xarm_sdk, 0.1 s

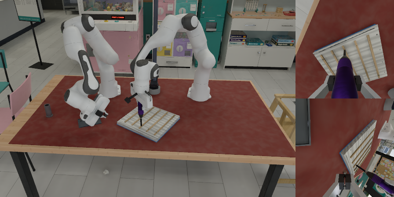R 483 -290 89, -31 66 -68, -45 53 72, 2. L 500 -58 179, 2 -3 -100, -81 -58 0, 35. Camera 1731 66 973, -86 -6 -51, -7 100 0
right.set_servo_cartesian([482.9, -290.3, 89.5, 133.4, 7.6, -147.7])
right.set_gripper_position(17)
left.set_servo_cartesian([499.5, -57.8, 179.3, 179.7, -2.1, -54.3])
left.set_gripper_position(376)

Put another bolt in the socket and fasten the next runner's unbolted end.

right.set_servo_cartesian([492.4, -277.0, 92.9, 127.4, -4.6, -158.0])
right.set_gripper_position(0)
left.set_servo_cartesian([499.3, -57.3, 173.7, 179.9, -2.6, -54.3])
left.set_gripper_position(271)
